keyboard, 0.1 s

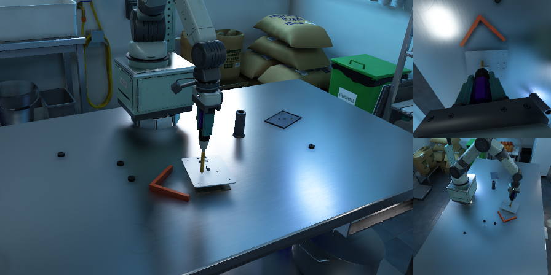R 25 556 1123, 0 100 0, -42 0 91, 32. Camera 749, 3 46 89, 100 -6 0

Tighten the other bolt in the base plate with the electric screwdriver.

> x32
